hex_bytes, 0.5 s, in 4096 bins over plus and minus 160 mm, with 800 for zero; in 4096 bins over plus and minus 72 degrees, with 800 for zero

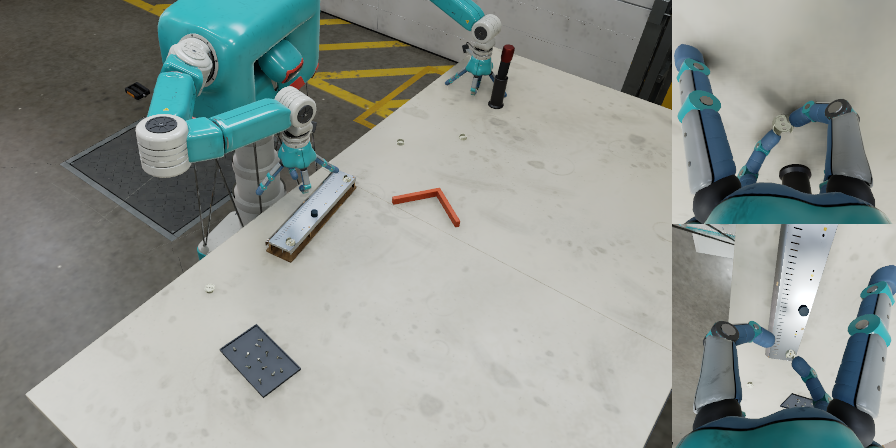R -84 952 1105, 0 100 0, 42 0 -91, 30, tips 0 -22 111, 95 0 110, 0 22 111, -96 0 108. L 449 1092 1726, 0 100 0, 38 0 93, 18, tips 0 17 111, 93 0 112, 0 -15 111, -92 0 112. Base. Camera 1091, 0 70 71, 100 0 0

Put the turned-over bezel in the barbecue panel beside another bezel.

800800800800800800C498008008008008008008008008008008008007EE8025FD800800800F8E8008008007D880081A80080C7FB800800800800800800
